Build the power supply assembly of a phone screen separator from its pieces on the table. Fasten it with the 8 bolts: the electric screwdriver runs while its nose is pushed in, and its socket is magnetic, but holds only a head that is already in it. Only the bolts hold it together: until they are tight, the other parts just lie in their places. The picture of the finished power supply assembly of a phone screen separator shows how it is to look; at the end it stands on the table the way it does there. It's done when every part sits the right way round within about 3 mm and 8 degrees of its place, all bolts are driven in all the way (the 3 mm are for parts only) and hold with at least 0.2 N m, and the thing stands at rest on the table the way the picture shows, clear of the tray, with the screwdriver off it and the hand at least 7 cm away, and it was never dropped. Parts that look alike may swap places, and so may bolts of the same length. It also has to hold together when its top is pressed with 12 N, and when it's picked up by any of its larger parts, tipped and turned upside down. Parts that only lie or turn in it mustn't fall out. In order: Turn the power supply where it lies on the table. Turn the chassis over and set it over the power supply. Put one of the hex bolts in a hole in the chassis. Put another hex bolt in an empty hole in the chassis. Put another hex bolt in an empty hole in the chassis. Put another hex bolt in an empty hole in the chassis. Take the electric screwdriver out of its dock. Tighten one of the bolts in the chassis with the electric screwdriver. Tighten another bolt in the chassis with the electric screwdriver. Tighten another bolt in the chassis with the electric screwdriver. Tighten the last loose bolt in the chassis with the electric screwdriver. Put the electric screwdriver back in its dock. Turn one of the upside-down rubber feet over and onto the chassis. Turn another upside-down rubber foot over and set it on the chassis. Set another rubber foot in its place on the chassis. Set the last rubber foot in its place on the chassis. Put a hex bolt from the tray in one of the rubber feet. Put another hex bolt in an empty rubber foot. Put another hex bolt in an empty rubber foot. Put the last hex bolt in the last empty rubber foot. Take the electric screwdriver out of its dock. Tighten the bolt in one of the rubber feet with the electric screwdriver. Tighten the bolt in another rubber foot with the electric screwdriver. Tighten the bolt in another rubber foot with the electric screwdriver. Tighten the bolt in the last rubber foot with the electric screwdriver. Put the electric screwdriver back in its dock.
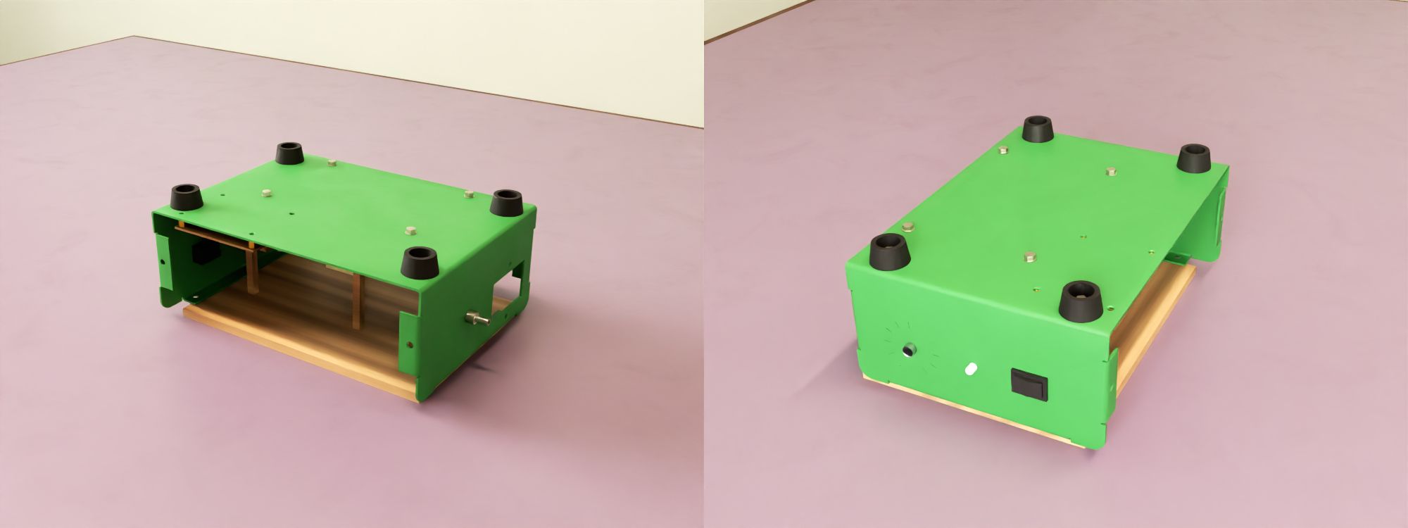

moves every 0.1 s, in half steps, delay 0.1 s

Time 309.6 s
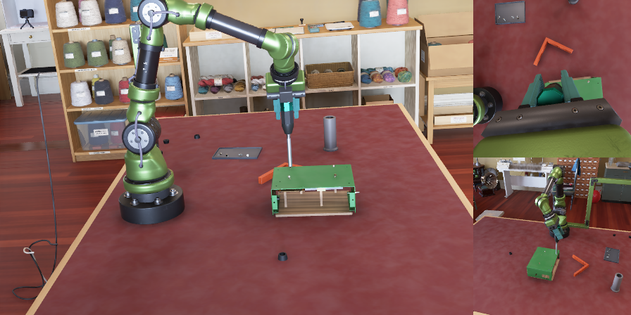C520 R524616643503587548600500494036e450541628

R498504498
R500506500
R500508500
R502510500
hold
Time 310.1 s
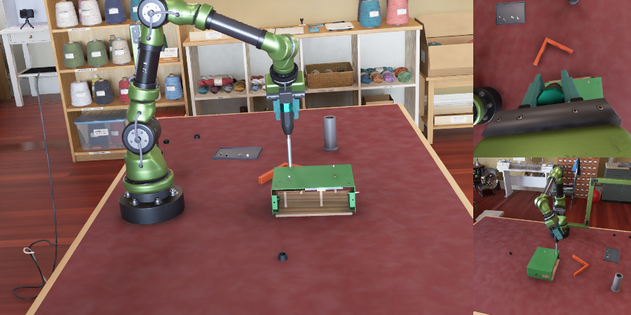C520 R524616643504587549600499494036e450541628

R500508500
R500508500
R500508500
R500508500
hold
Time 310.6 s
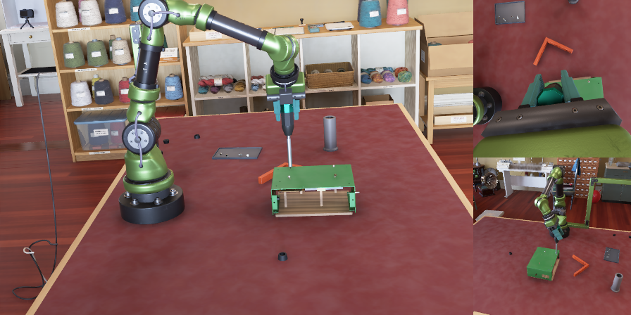C520 R524617643503587549600500494036e450541628

R500508502
hold
hold
R498508500
hold
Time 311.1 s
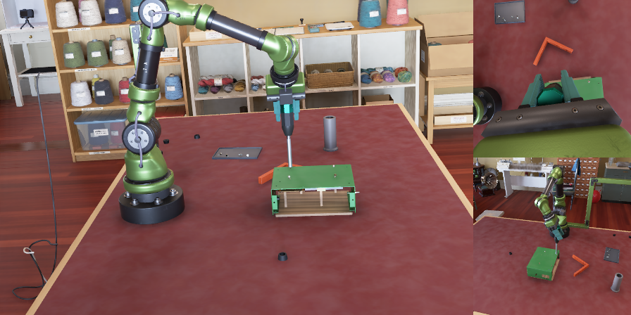C520 R524617643504587549600500494036e450541628

hold
hold
R502508500
hold
R500508500
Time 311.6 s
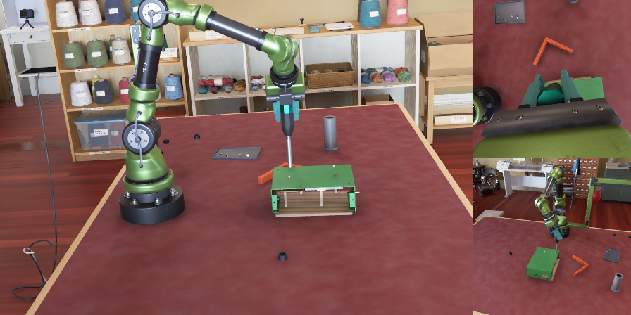C520 R524617643504587549600499494036e450541628

hold
hold
hold
hold
hold
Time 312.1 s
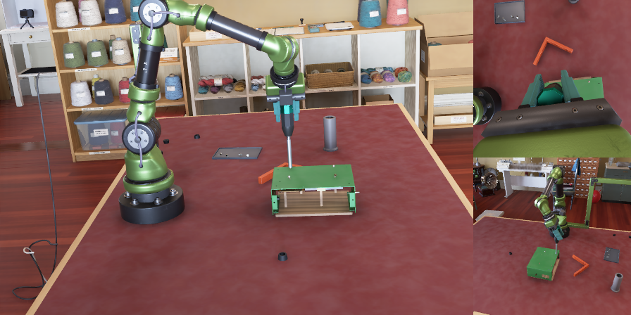C520 R524618643504587549600499494036e450541628

R500508500
hold
hold
hold
hold
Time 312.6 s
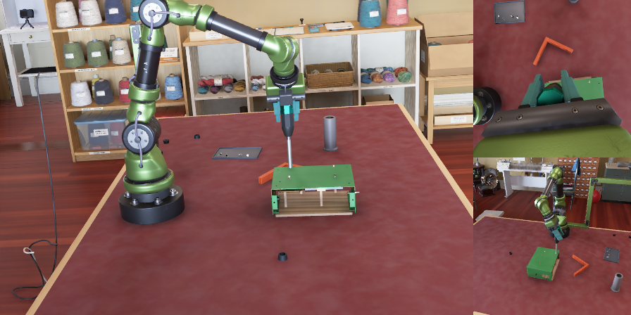C520 R524618643504587549600499494036e450541628

hold
hold
hold
hold
hold
